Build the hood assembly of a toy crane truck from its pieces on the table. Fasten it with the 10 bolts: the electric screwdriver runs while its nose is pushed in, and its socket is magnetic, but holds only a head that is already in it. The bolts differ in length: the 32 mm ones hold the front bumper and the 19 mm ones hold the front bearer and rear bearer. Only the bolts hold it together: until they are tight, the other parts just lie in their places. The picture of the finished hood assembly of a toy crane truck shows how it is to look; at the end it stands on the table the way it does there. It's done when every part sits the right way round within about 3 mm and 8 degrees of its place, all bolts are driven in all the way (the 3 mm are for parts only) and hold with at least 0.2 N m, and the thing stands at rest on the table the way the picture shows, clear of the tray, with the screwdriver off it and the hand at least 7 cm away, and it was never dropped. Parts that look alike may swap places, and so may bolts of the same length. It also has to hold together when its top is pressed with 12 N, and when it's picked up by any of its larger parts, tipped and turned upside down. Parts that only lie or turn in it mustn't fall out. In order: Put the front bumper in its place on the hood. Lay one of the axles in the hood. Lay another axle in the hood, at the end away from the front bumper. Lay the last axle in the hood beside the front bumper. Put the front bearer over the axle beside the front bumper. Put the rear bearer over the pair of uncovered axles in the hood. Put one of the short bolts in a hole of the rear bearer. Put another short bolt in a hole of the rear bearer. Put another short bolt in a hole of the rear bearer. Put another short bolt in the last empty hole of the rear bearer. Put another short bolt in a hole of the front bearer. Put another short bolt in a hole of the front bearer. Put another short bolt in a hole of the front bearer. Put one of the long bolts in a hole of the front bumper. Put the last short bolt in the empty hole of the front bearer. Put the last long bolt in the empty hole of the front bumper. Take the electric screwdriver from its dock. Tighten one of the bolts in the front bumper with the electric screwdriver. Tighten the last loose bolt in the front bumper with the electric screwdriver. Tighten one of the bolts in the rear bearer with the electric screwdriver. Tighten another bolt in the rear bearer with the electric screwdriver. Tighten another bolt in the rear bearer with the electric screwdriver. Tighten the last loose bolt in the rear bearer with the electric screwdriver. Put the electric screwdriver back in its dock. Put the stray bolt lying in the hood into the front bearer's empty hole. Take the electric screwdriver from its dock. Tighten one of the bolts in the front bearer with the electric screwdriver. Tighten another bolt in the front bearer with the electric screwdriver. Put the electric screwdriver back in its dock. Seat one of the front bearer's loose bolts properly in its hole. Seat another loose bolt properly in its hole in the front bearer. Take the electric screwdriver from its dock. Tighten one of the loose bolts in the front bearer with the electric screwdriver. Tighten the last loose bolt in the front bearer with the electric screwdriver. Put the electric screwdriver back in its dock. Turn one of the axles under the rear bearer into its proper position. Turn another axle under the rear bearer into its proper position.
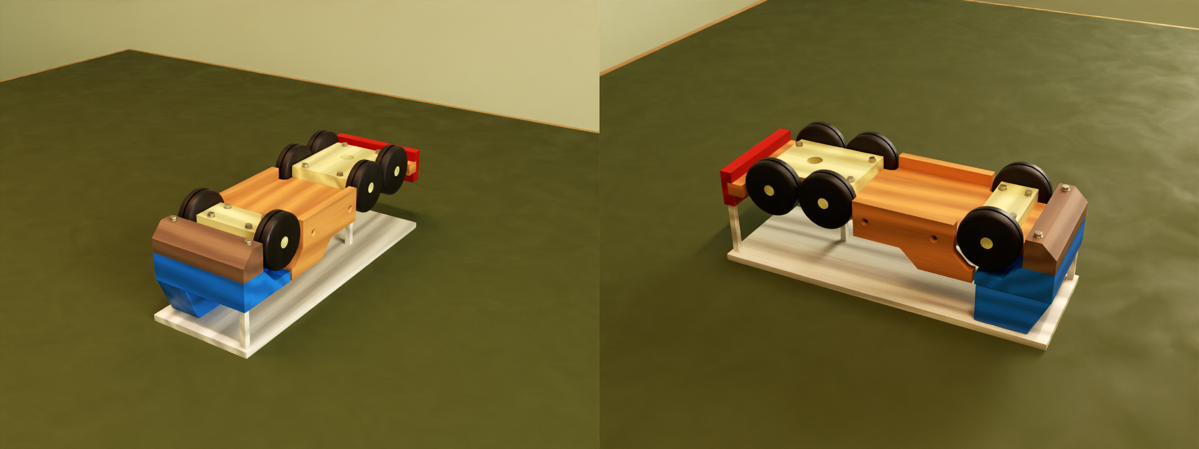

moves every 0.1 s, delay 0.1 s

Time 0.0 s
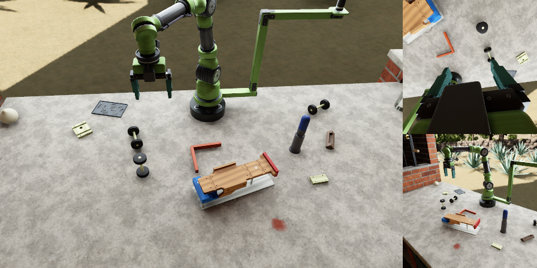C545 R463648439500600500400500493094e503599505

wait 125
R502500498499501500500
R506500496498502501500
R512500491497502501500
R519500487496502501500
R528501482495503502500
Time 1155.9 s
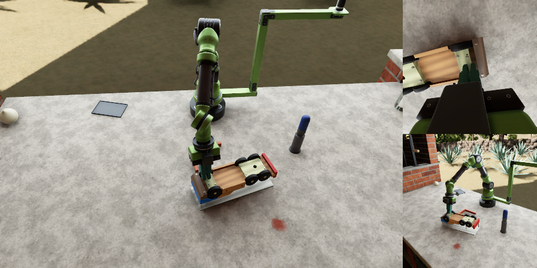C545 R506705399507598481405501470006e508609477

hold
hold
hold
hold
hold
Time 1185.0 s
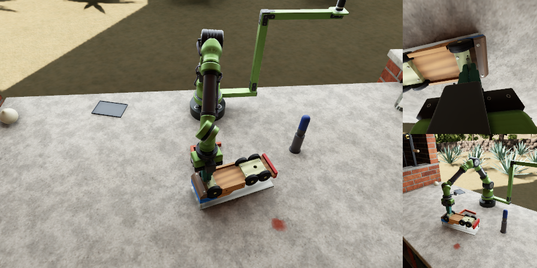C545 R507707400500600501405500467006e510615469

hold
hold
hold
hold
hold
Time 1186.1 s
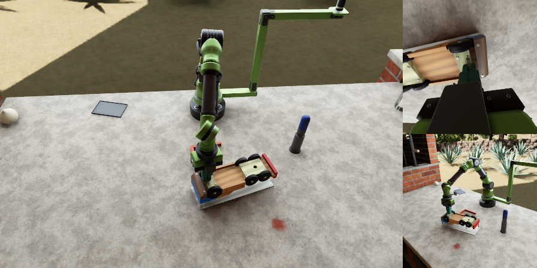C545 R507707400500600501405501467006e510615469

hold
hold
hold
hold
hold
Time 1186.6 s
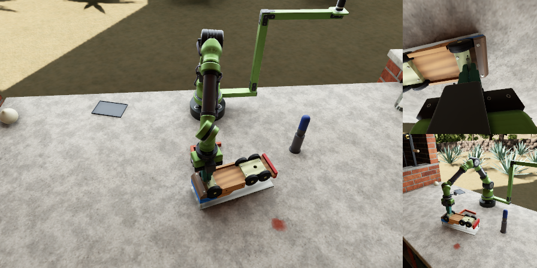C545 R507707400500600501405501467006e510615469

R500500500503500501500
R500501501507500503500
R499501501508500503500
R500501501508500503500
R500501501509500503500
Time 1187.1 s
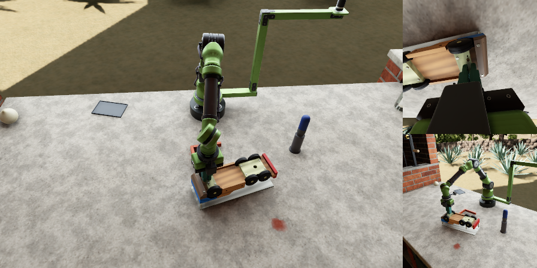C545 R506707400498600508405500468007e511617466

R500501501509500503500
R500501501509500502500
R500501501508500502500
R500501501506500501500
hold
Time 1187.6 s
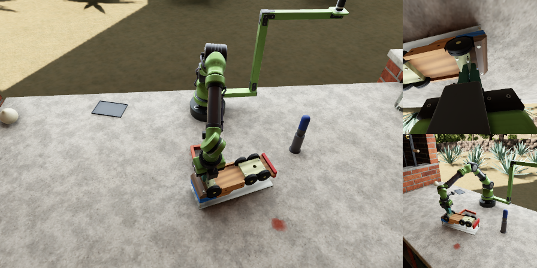C545 R506706400492597524406500467007e513624459

R501502500
hold
hold
hold
hold
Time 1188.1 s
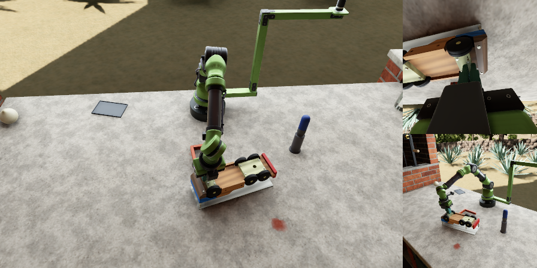C545 R506706400492596525405501468007e513624459

hold
hold
hold
R501502501500500500500
hold
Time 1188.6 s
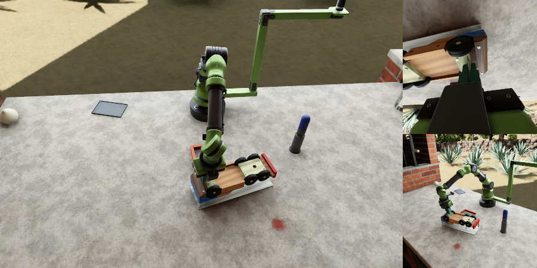C545 R506706400492596525405500467007e513624459

hold
hold
hold
hold
hold
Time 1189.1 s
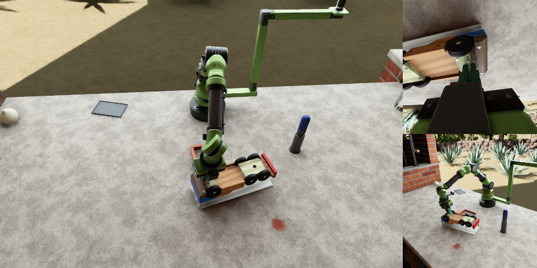C545 R506706400491596525405500467007e514624459

hold
hold
hold
hold
hold
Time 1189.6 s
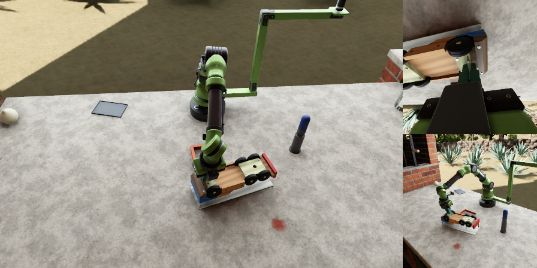C545 R506706400492596525405500467007e513624459

hold
hold
hold
hold
hold
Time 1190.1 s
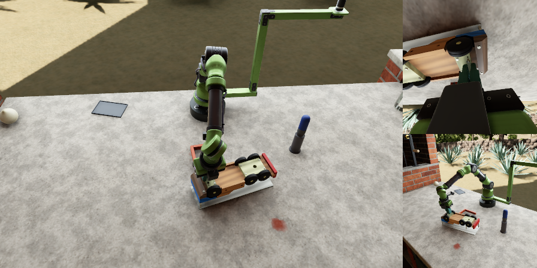C545 R506706400492596525405501468007e513624459

hold
hold
hold
hold
hold
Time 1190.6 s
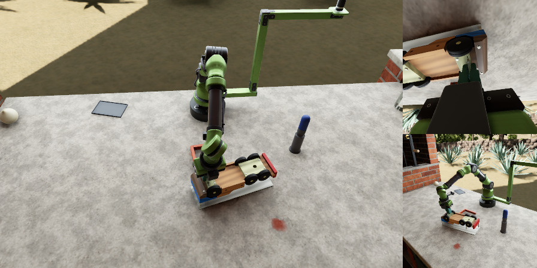C545 R506706400492596525405500468007e513624459

hold
hold
hold
hold
hold
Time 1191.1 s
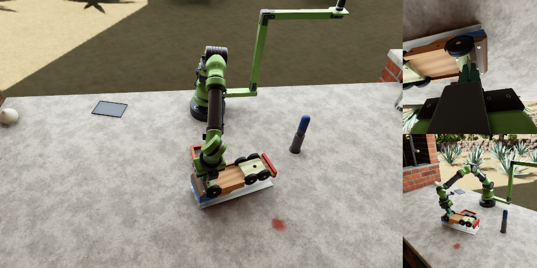C545 R506706400492596525405501468007e513624459

hold
hold
hold
hold
hold
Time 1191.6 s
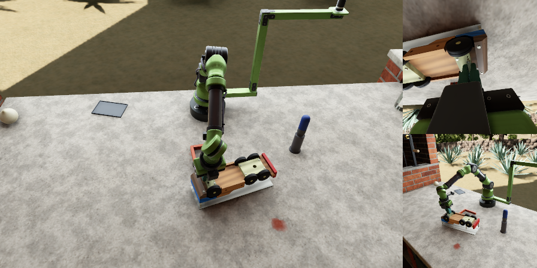C545 R506706400491596525405500467007e514624459

R500502500500500499514
R500502500500500499504
R500501500499500500500
R500499501
R499498500496499499500
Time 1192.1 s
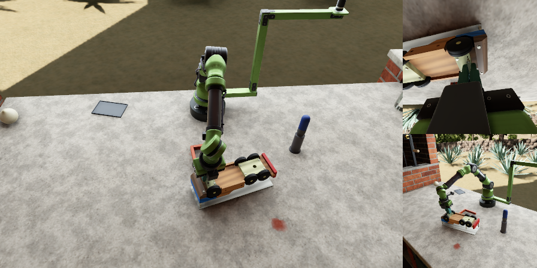C545 R506706400493597525405501468013e513624459

R499498499491499497500
R499499499488500496500
R499499499487500496500
R499499499488499496500
R500499500491499497500
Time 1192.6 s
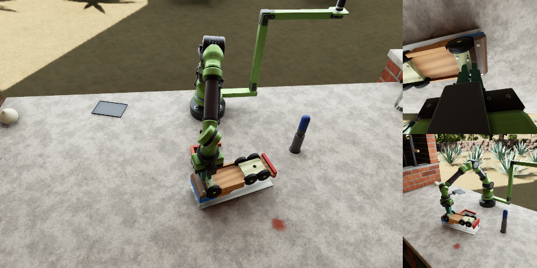C545 R506706400497600509406501467011e511617466

R499500500495500498500
R500500500
hold
hold
hold
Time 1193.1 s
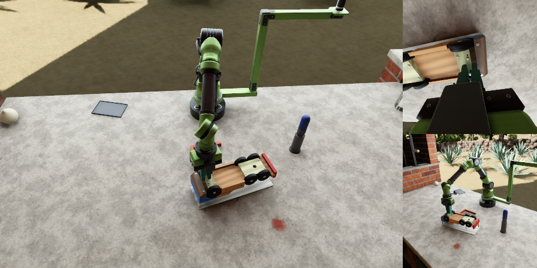C545 R506706400500600501406501466011e510614469

hold
hold
hold
hold
hold
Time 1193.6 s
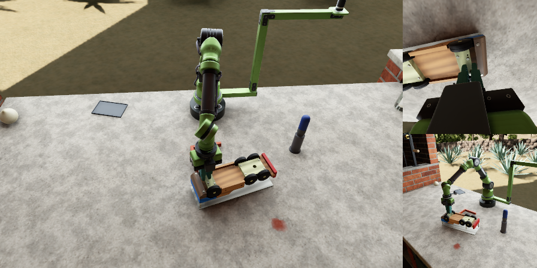C545 R506706400500600501406501466011e510614469

hold
hold
hold
hold
hold
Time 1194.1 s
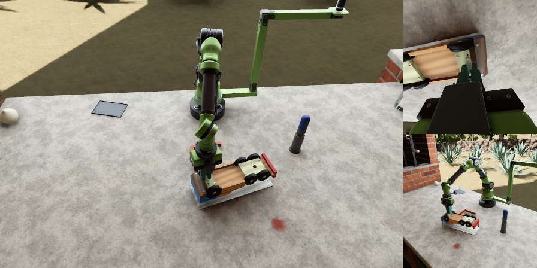C545 R506706400500600501406501466011e510614469

hold
hold
hold
hold
hold
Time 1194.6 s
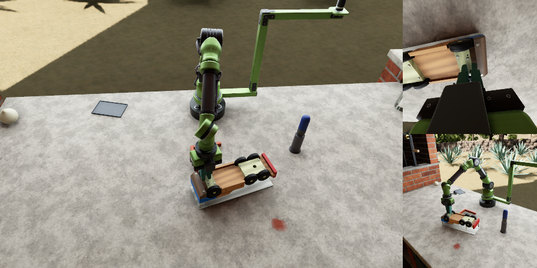C545 R506706400500600501406501466011e510614469

hold
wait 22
R500501500
R501502500
R501502499
R501502499
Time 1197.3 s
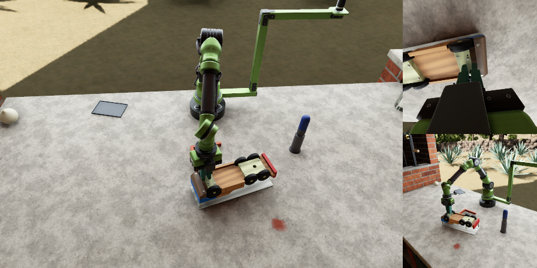C545 R506706400500600501406501466011e510614469

hold
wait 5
R500500500500500500489
hold
hold
hold
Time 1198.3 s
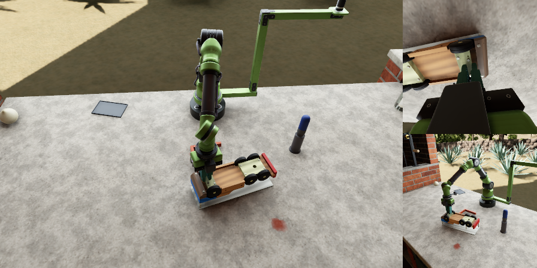C545 R506707400500600501406501466010e510614469

hold
hold
hold
hold
hold
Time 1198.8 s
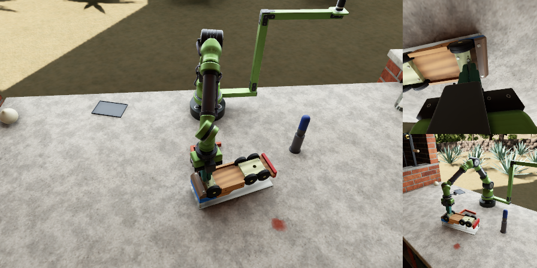C545 R506707400500600501406501466006e510615469

hold
hold
hold
hold
hold
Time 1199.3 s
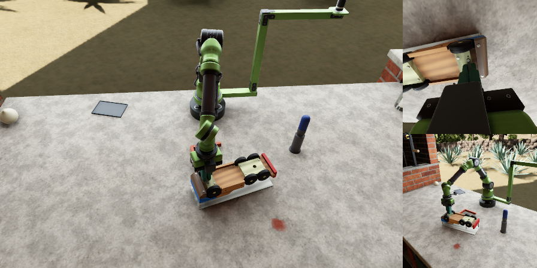C545 R506707400500600501406500466006e510614469

hold
hold
hold
hold
hold
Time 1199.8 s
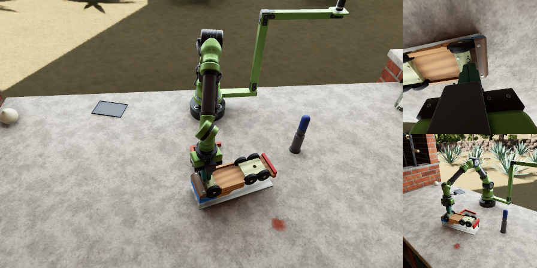C545 R506707400500600501406500466006e510614469

hold
hold
hold
hold
hold
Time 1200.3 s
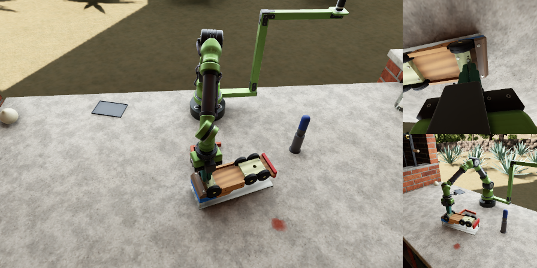C545 R506707400500600501406501466006e510615469

hold
hold
hold
hold
hold
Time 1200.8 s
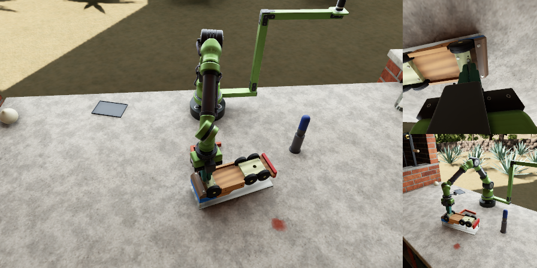C545 R506707400500600501406501466006e510615469

hold
hold
hold
hold
hold
hold
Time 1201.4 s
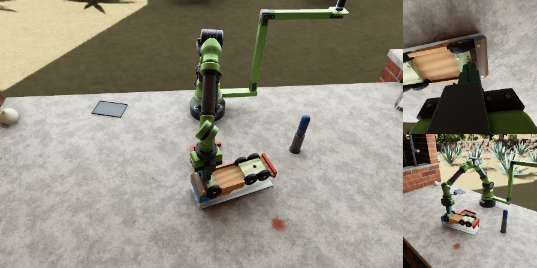C545 R506707400500600501406501466006e510615469

hold
hold
hold
hold
hold
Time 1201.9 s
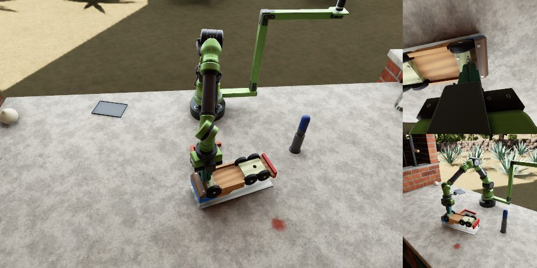C545 R506707400501600501406501466006e510614469

hold
hold
hold
hold
hold
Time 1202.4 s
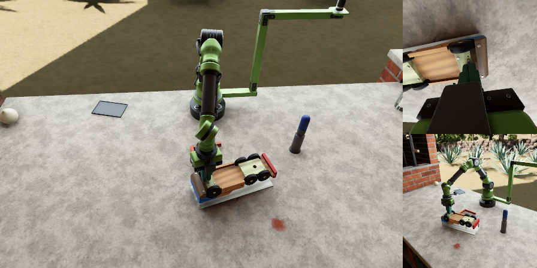C545 R506707400500600501406500466006e510614469

hold
R500499500500493500500
R500498500500483500500
R501498501500478500500
R501497501499477500500
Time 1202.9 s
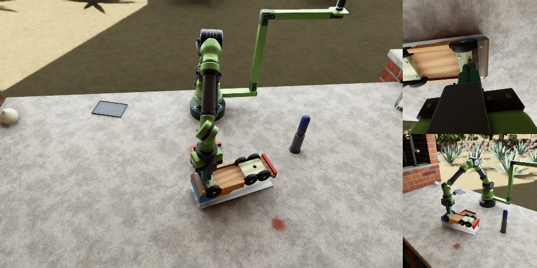C545 R506707400500600501411501455006e509614469

R501497500500490500500
R499498499500509500500
R498499499500521500500
R498499499500524500500
R499498500500524499500
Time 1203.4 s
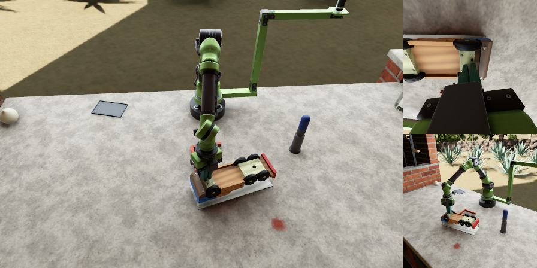C545 R506706400500600500410500456006e509614469

R499499500500523500500
R500499500500509500500
R501499500500491501500
R502499500500480500500
R502499500500476499500
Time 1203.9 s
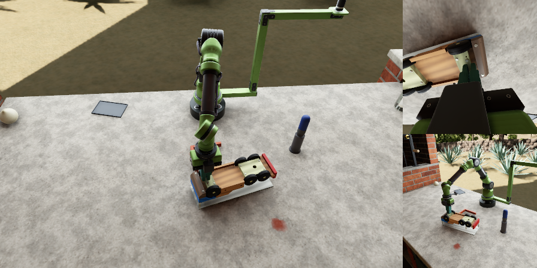C545 R506706400500600501404500472006e510614469

R501499501500476500500
R501499501500477501500
R500499501500490500500
R499499500500509500500
R498499499500521500500
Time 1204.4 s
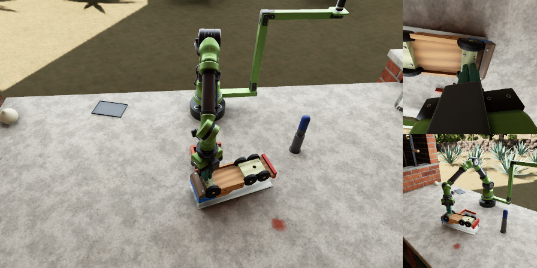C545 R507706400500600501419500441007e509614469

R499499499500524500500
R499499499500524500500
R499500499500523500500
R500500500500509500500
R502500501500491499500
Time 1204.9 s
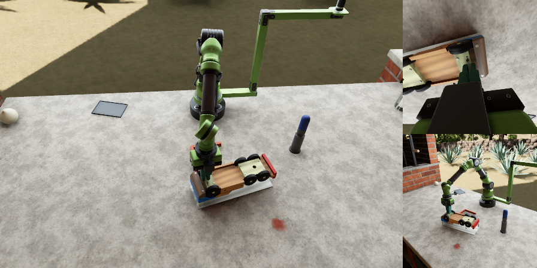C545 R506706399500600501403500477006e510614469

R502500501500479499500
R502500501500476500500
R502500501500476500500
R502500501500477499500
R500500500500491500500
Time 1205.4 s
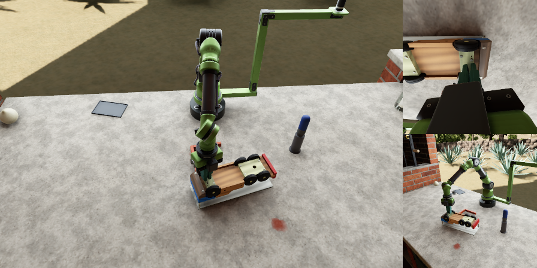C545 R507706400500600501417501444006e508614469

R499500499500509500500
R498500499500520500500
R498500499500524500500
R498500500500524500500
R499499500500523500500
